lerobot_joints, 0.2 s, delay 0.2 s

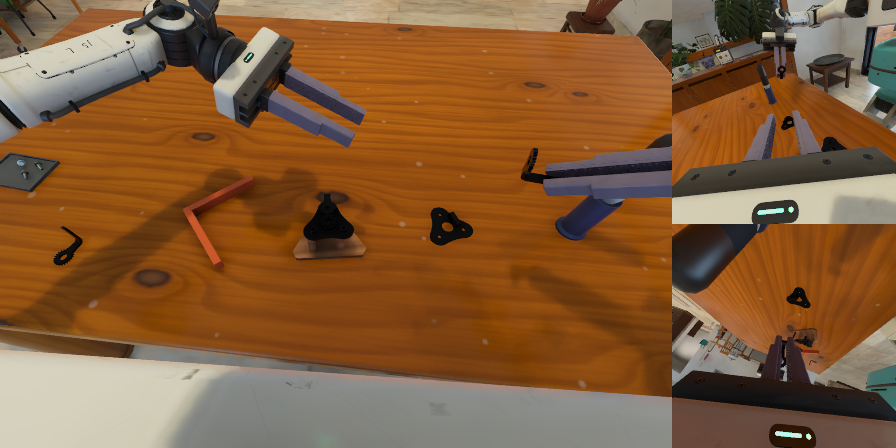R joints 110 98 -105 127 -57 52 -62, 396 -243 173, 38 69 -61, -92 27 -28, 9. L joints 78 37 -82 76 -27 69 -92, 482 7 170, -27 -91 -30, -94 32 -11, 33. Torso joints 249. Base. Head 4 57. Camera 140 5 445, 54 3 -84, 6 -100 0
{"right_j1.pos": 110.3, "right_j2.pos": 98.5, "right_j3.pos": -104.9, "right_j4.pos": 127.3, "right_j5.pos": -57.2, "right_j6.pos": 52.4, "right_j7.pos": -62.2, "right_grip.pos": 7, "left_j1.pos": 77.8, "left_j2.pos": 37.1, "left_j3.pos": -82.1, "left_j4.pos": 75.6, "left_j5.pos": -27.4, "left_j6.pos": 69.1, "left_j7.pos": -92.2, "left_grip.pos": 26, "t1.pos": 249.2, "forward.pos": 0.0, "left.pos": 0.0, "turn_left.pos": 0.0, "pan.pos": 3.7, "tilt.pos": 56.9}

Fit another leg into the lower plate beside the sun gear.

{"right_j1.pos": 102.3, "right_j2.pos": 83.1, "right_j3.pos": -117.7, "right_j4.pos": 123.1, "right_j5.pos": -26.1, "right_j6.pos": 26.2, "right_j7.pos": -89.4, "right_grip.pos": 0, "left_j1.pos": 75.0, "left_j2.pos": 32.9, "left_j3.pos": -81.0, "left_j4.pos": 73.1, "left_j5.pos": -27.0, "left_j6.pos": 68.9, "left_j7.pos": -95.7, "left_grip.pos": 26, "t1.pos": 261.5, "forward.pos": 0.0, "left.pos": 0.0, "turn_left.pos": 0.0, "pan.pos": 3.7, "tilt.pos": 56.9}
